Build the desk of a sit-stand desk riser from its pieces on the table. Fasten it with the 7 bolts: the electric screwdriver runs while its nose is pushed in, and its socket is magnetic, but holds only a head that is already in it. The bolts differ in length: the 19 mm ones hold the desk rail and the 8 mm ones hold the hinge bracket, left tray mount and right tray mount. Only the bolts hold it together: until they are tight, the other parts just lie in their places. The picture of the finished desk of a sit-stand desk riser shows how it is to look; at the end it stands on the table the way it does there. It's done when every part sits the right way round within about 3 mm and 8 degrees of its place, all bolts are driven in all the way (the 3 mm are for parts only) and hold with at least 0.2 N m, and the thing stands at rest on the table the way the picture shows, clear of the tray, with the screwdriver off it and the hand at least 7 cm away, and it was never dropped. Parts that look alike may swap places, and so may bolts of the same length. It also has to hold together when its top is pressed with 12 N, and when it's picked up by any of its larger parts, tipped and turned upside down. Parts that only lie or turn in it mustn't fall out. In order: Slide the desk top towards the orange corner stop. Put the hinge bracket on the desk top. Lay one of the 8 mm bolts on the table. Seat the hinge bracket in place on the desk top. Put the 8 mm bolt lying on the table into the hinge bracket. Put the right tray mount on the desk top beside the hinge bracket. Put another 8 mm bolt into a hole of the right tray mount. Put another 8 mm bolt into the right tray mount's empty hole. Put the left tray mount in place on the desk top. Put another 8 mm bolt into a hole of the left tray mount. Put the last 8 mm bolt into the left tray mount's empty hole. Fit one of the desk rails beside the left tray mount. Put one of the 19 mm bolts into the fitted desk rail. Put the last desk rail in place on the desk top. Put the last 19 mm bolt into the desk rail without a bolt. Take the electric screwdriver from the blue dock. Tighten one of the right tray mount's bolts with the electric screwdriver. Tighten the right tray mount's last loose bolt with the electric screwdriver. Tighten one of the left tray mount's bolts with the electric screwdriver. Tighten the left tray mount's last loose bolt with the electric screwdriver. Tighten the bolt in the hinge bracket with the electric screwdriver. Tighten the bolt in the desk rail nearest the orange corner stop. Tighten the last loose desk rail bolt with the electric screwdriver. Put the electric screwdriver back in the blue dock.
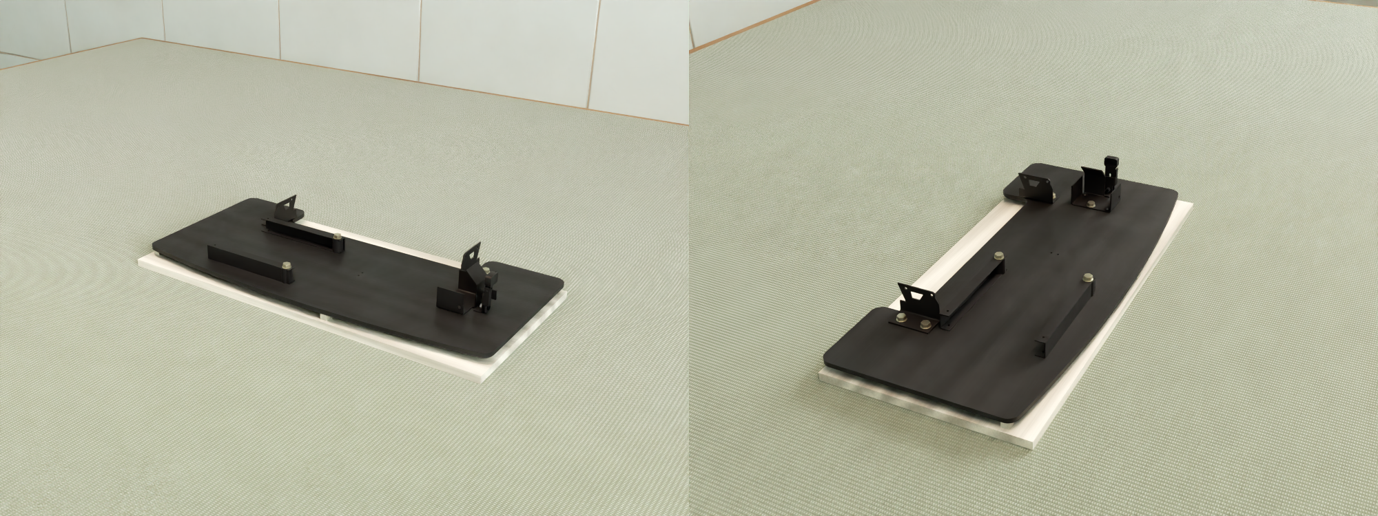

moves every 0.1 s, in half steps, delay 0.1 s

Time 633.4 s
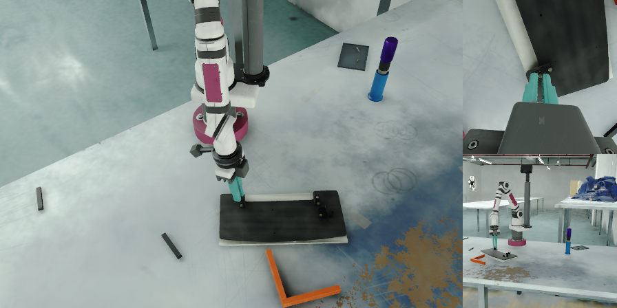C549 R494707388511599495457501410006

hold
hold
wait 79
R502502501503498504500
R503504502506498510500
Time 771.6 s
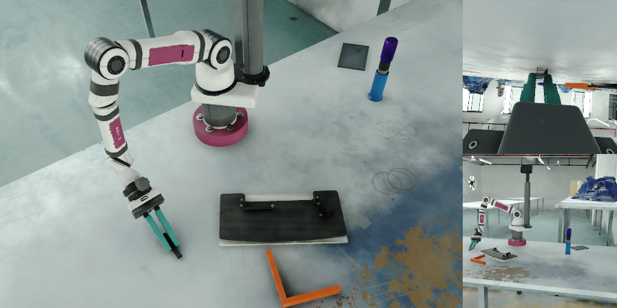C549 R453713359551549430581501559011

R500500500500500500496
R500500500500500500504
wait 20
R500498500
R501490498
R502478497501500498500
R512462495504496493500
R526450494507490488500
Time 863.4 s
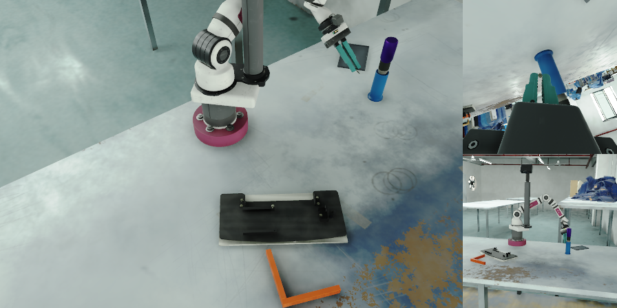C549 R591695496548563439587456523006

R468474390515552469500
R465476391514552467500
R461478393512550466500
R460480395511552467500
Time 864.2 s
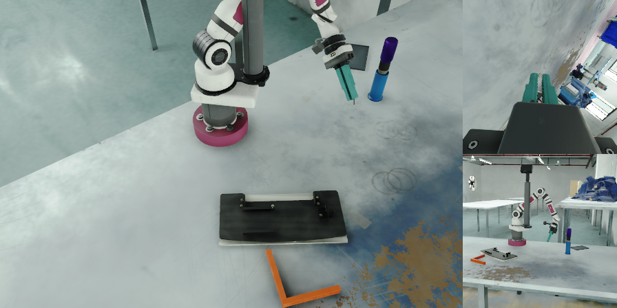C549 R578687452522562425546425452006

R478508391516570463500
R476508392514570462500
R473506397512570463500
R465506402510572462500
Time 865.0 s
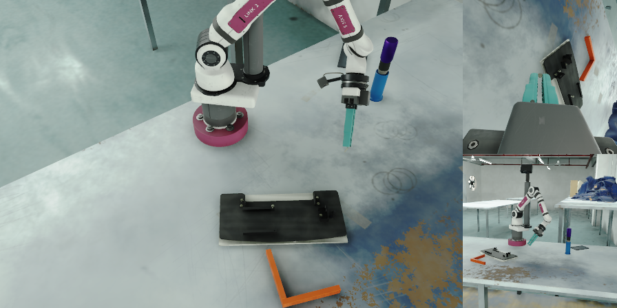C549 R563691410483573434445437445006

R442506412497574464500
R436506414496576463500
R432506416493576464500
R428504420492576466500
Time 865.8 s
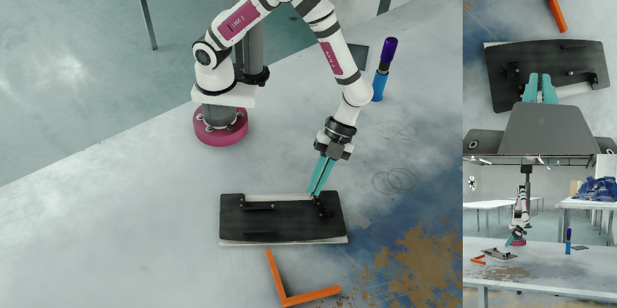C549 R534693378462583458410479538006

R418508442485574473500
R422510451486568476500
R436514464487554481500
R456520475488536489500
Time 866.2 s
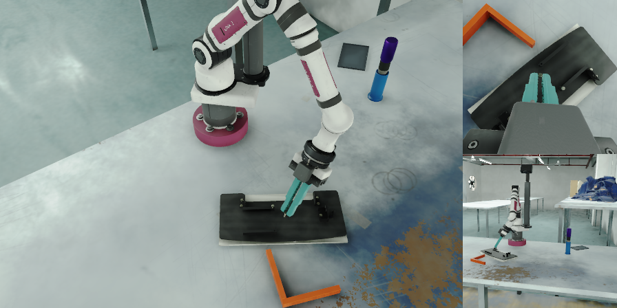C549 R520695369460586468433496574006

R476528486494520494500
R490530494497508498500
R497522496
R501514498
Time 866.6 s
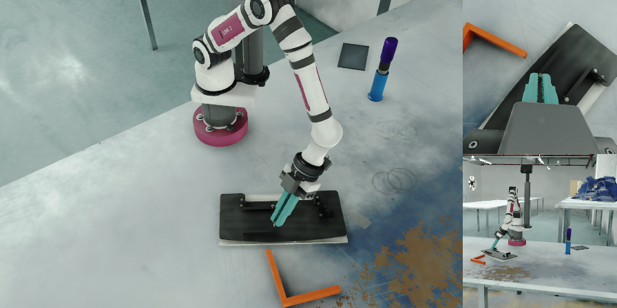C549 R515701366459586470443502582006

hold
R500502500
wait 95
R501502498
R500506496
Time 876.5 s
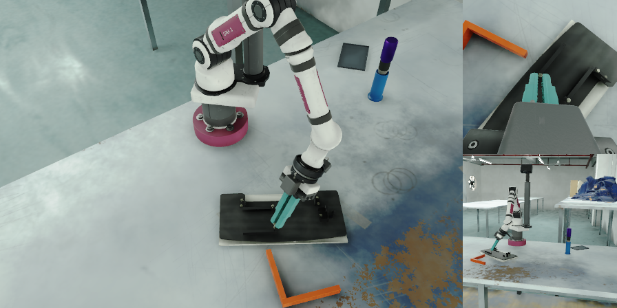C549 R515702366459586470443502582006

R498506495
hold
hold
R500500500
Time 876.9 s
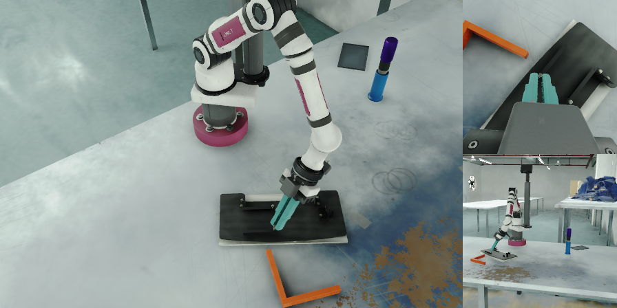C549 R515703365459586470443502582006

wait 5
R500500500498500499500
hold
R500500500498500499500
hold
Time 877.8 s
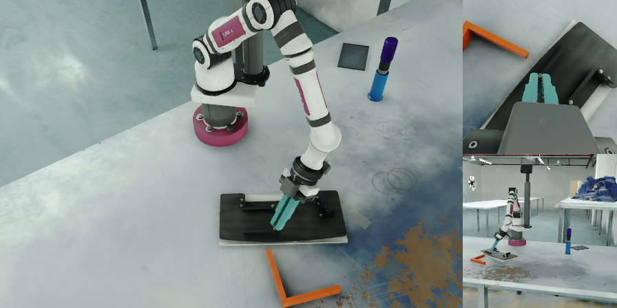C549 R515703365460586469443503582006

hold
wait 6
R500504500
R500508500
R500508500
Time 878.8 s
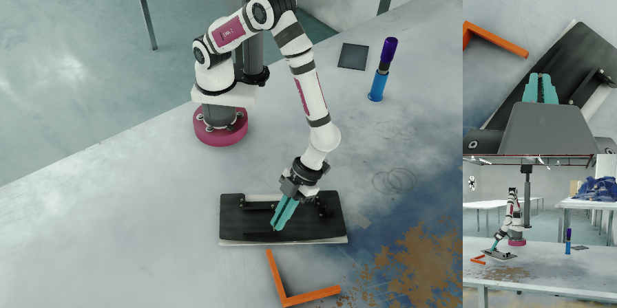C549 R515704366460586469443503582006

hold
hold
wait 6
R500506500502500501500
R501510498503502504500
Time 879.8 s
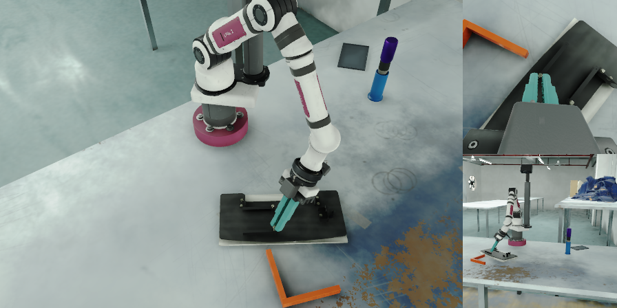C549 R515704366460586469443503582006

R501510498503502504500
R500506500
hold
hold
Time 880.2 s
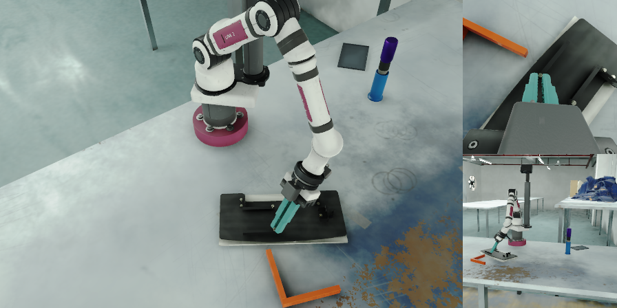C549 R515706365458586470444501583006

hold
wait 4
R500502500
R500504500
hold
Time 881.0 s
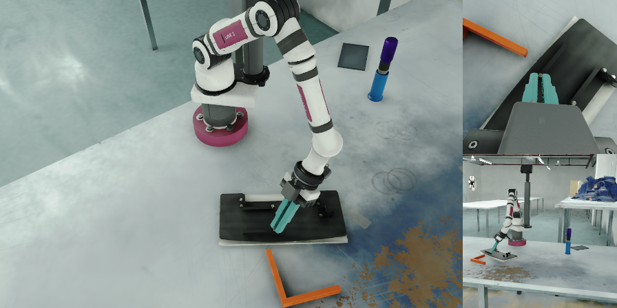C549 R515706365458586470444501583006

hold
hold
hold
hold
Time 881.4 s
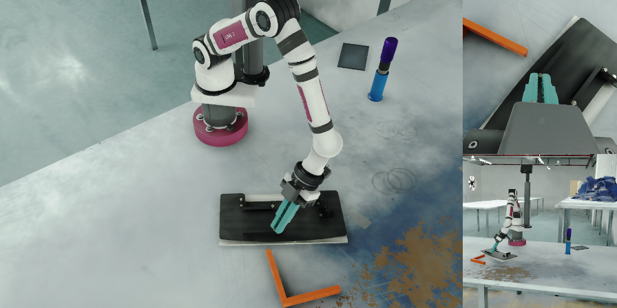C549 R515706365458586470444501583006

hold
hold
hold
R500500500500500500514
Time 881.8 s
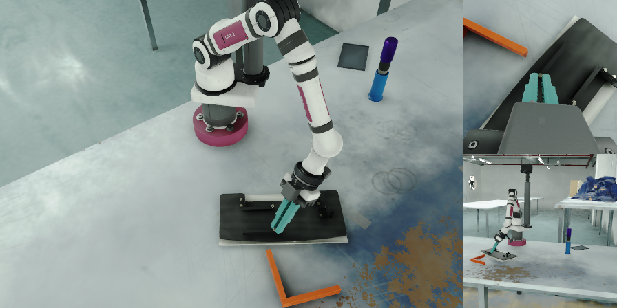C549 R515706365458586470444501583006

R500500500500500500504
hold
hold
hold
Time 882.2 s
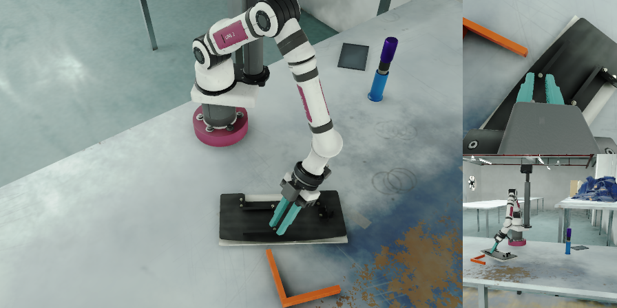C549 R515706365458586470444501583016

hold
hold
hold
hold
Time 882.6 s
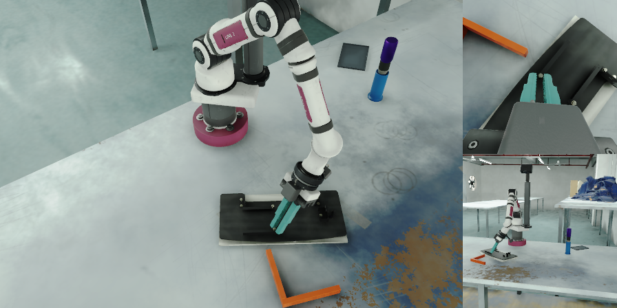C549 R515706365458586470444501583010

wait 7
R503494504
R506486506
R508484507
R505490503
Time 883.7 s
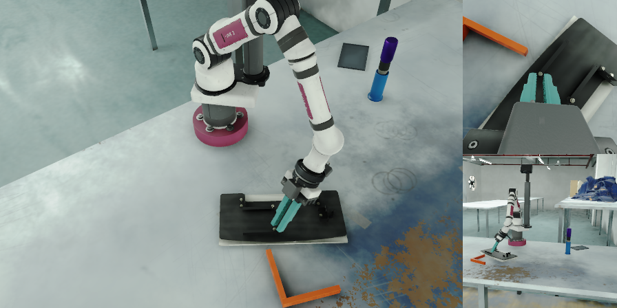C549 R516704366458586470444501583010

hold
hold
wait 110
R509488505
R520474509
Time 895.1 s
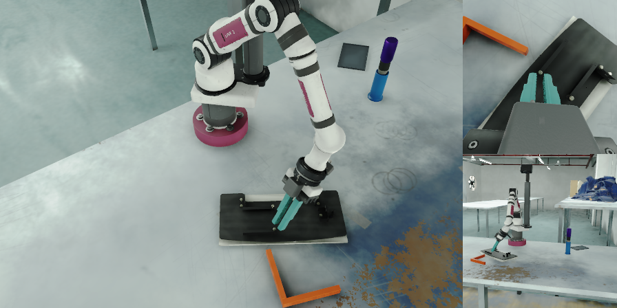C549 R516704366458586470444501583010

R535464511498500499500
R547462510497498498507
R560466515497498496500
R569472516497498496500
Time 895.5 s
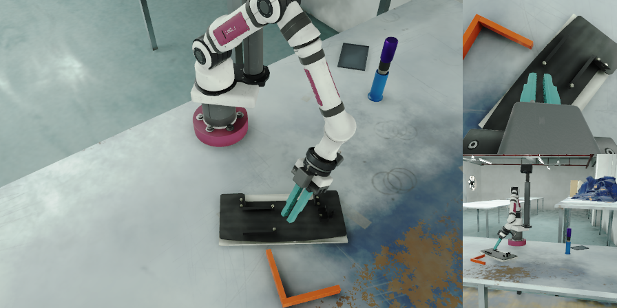C549 R525696369459586469443503582015

R574476516498498495500
R573476518498496495507
R573476525499496493500
R576476531498496492506
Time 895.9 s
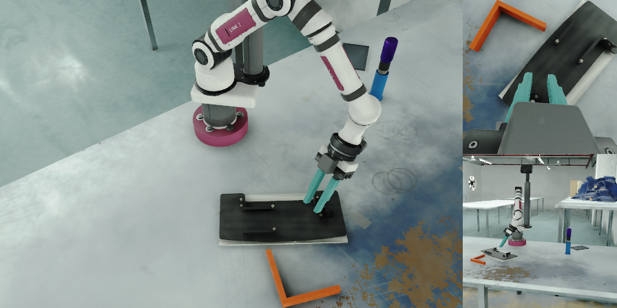C549 R540691373463586466441506581024

R577476534499496493500
R575478538499496493500
R573478541502496492500
R573478546503496490507
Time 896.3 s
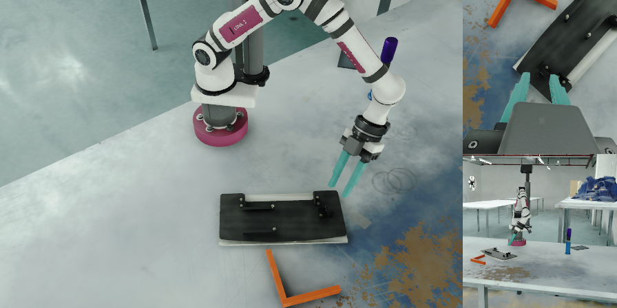C549 R555686380468588465440510579030

R573478550503496490500
R572478556504496493500
R570478560505494491500
R568476563505494491506
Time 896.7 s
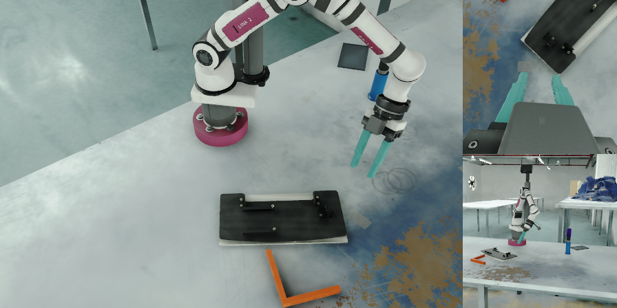C549 R569682390473590466438511578037

R566474567507494492500
R564476570508494491500
R558476576508494491500
R555476582509492492507
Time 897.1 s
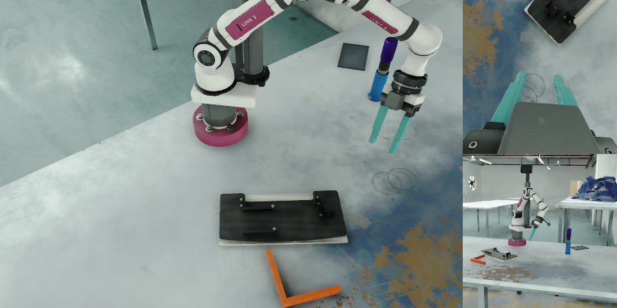C549 R582676403480593468435512575043

R551476584508492493500
R548478587511492492500
R546478590511492492500
R543480591511492492507
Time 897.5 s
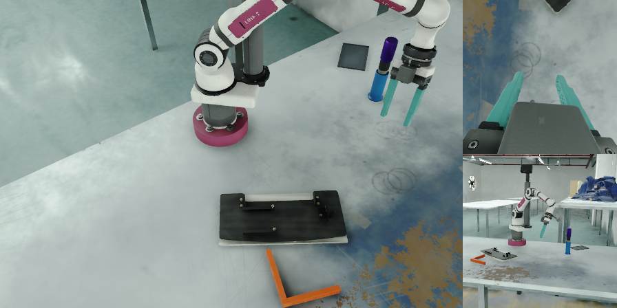C549 R593671421486595473432511572050

R539480593513492493500
R534476595513490493500
R527474598513490493500
R525474602513490493506
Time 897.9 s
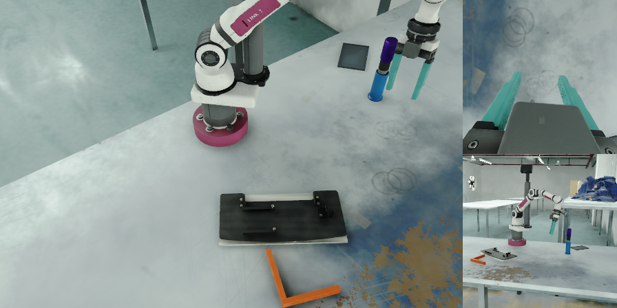C549 R602666443493598480427508568057

R522474604515490494500
R516474606515488497500
R512474605515488497500
R507476605515488497507
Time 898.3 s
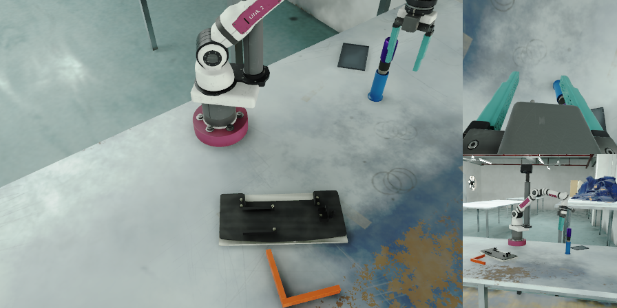C549 R606660464497599489422504563063

R504490599515488497500
R500508585514490496500
R500510562510492499500
R499504538507496499500
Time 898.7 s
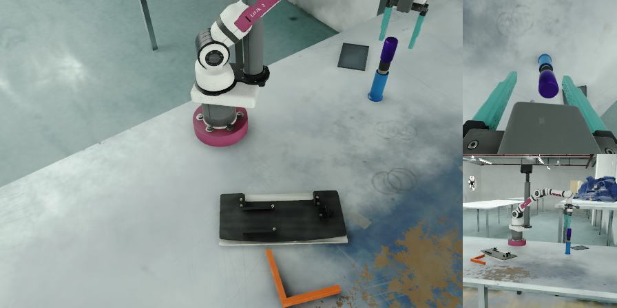C549 R606659482499600497418501557070

R501502519
hold
R500500500
hold
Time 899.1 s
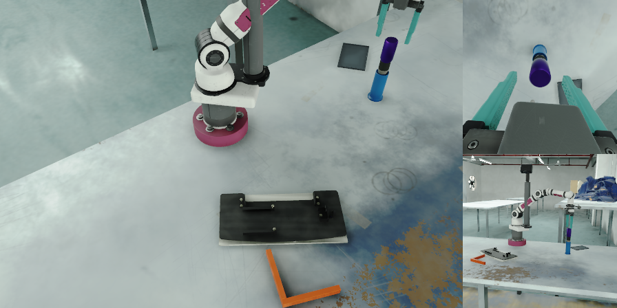C549 R606659487499600500417499555070

hold
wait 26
R500502500
R500508500500500500493
R501518503
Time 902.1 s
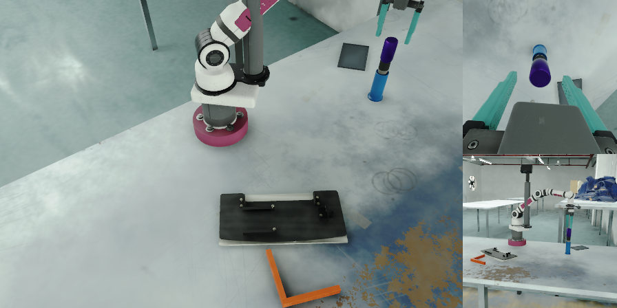C549 R606659487500600500417499556070

R501528503
R501538503
R500548500500500500493
R501550503
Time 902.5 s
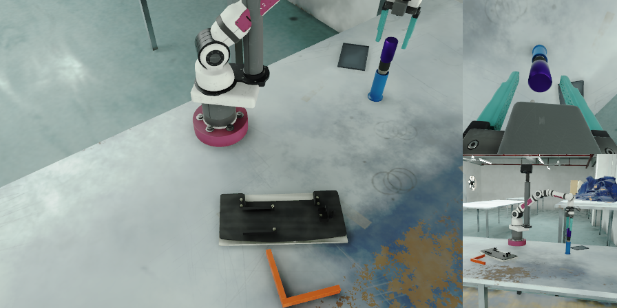C549 R606666487499600500417499556057

R501544503
R501532503
R502522501
R502514501
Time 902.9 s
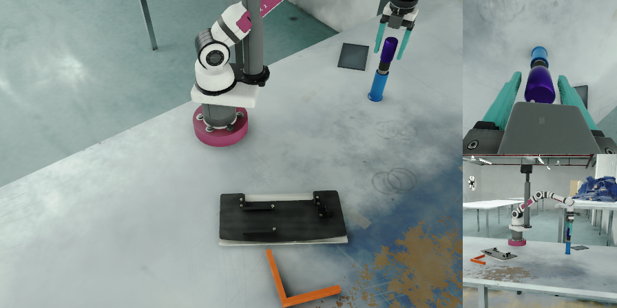C549 R606674488499600500417499556056

R500510500
R500506500
R500504500
hold
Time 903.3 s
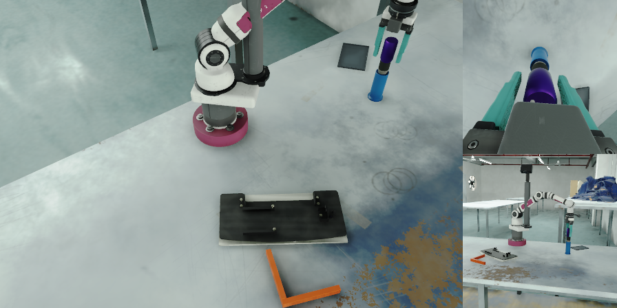C549 R607676488499600500417499556056

hold
R500500500500500500460
R500500500500500500460
R500500500500500500460
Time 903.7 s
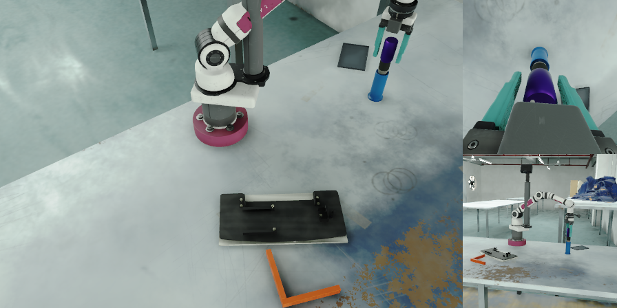C549 R607677488499600500417499556055

R500500500500500500460
R500500500500500500463
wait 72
R500498500
R499490502
R499478502
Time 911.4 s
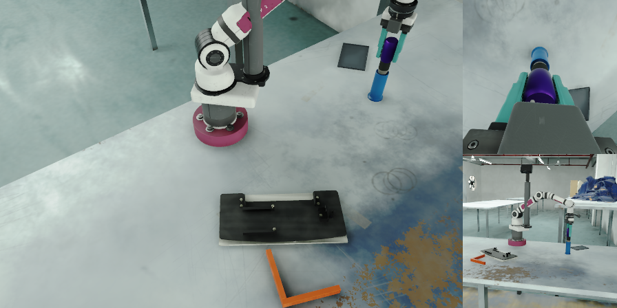C549 R606676488499600500417499556037

R500458500
R500442500
R499428502
R500420504
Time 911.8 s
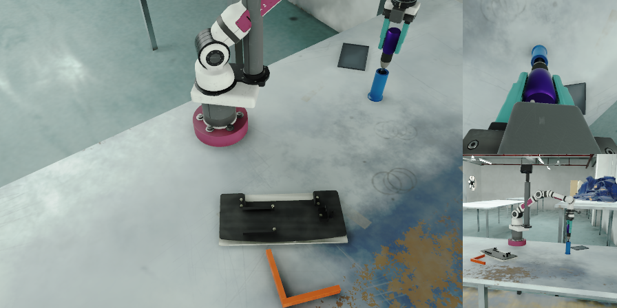C549 R606667488499600500417499556037

R501418503
R502426497
R502438485500498500500
R503452470500496500500
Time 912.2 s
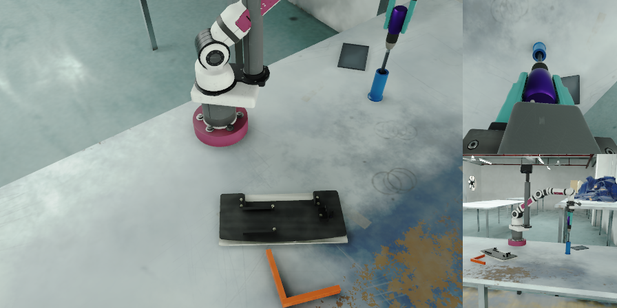C549 R606650487500600500416500555037

R504470447499494502500
R504488424499490502500
R498500405497488501500
R494506396497488501500
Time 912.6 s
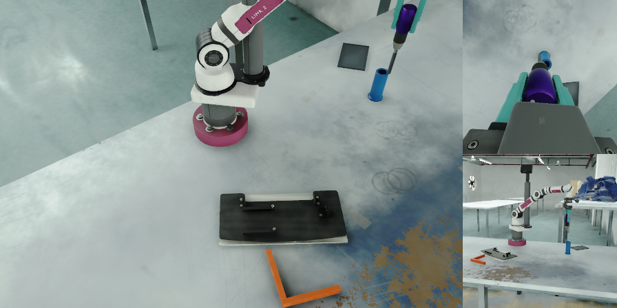C549 R607646473499600500413499549037

R489508393497486501500
R484506394499486502500
R478508396499486502500
R475510398498488503500
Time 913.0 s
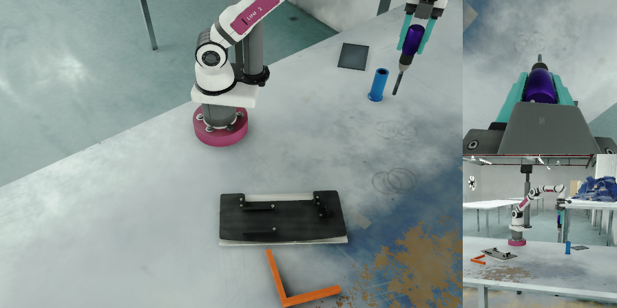C549 R605648453499600500409499542037

R470510403496488503500
R465510407497486501500
R459512410500486500500
R454512410499486502500
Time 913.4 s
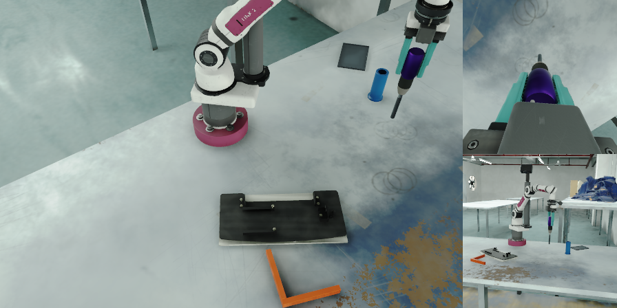C549 R598651433499600499406499533037

R452512411499488502500
R448512413499488502500
R442514419499488502500
R438514422499488502500
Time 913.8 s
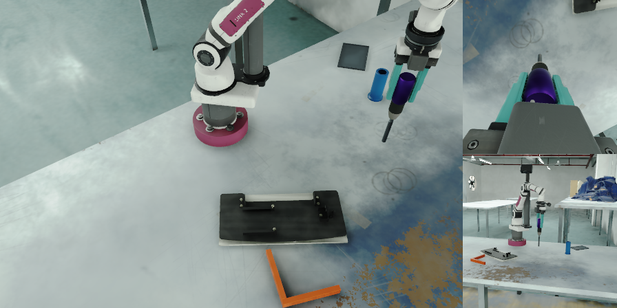C549 R586654413498600499403499523037

R436512427500488500500
R434510433502488501500
R430512437499488502500
R428514441499488502500
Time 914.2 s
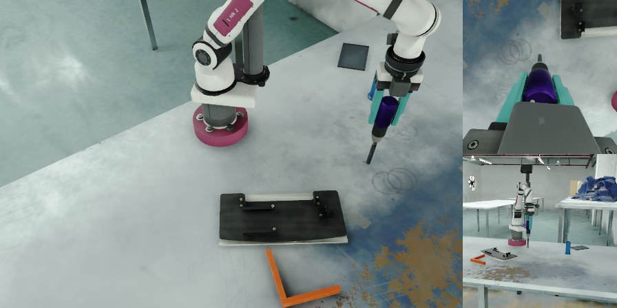C549 R573657398499600499401499515037

R426514447500490500500
R428514453500490500500
R425514458500490500500
R424518464500490500500
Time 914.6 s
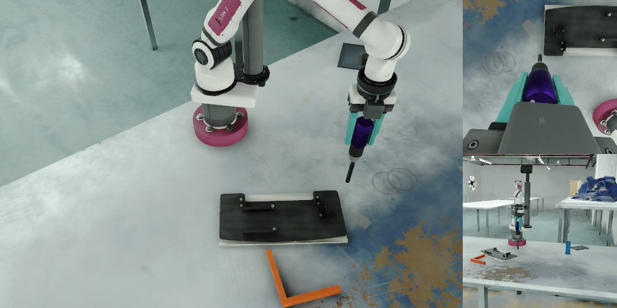C549 R557661388500600500400500507037

R430524470500490500500
R442528477499492502500
R460518485499494502500
R475506491
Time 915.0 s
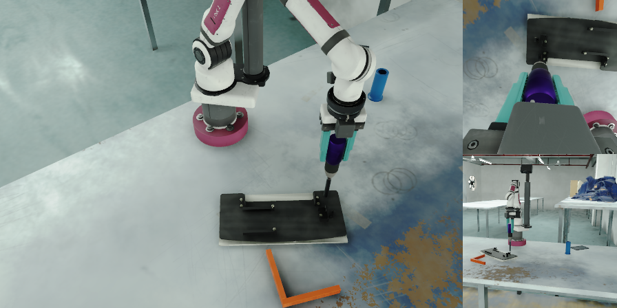C549 R545666383501600499400501501037

hold
hold
hold
hold
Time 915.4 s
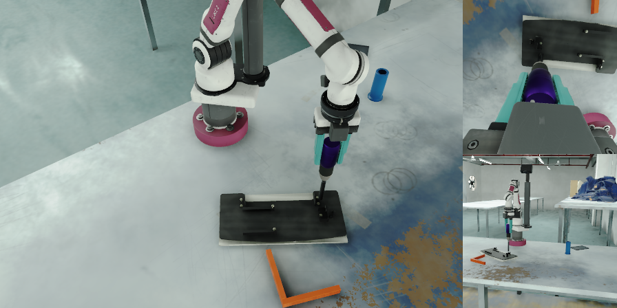C549 R544666382500600499400500501037

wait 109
R499502502
R498514512501500498500
R496530528
R494532531501500498500
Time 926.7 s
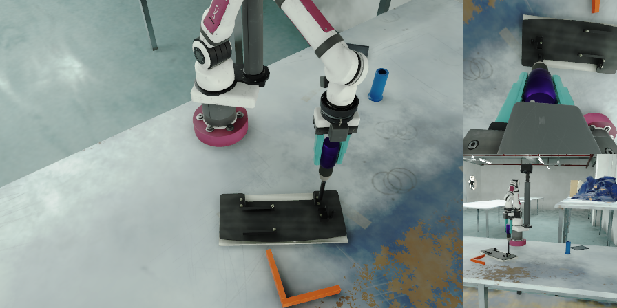C549 R544667383501600499400501501037

R495518520
hold
hold
hold
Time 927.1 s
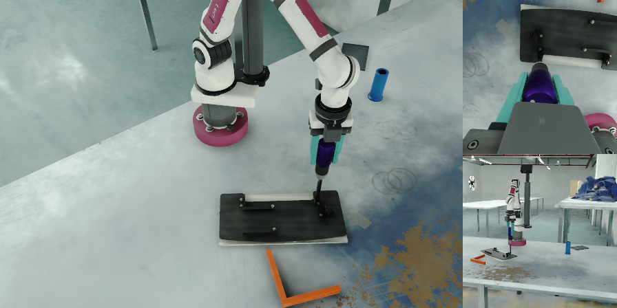C549 R543672388501600500400501501037

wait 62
R500500500503500499500
R501500498
R501500498
hold
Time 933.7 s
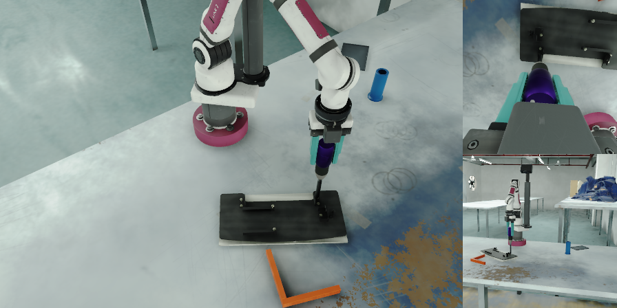C549 R543672387502600501400502501037

hold
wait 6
R497502501
R497504501499500497500
hold
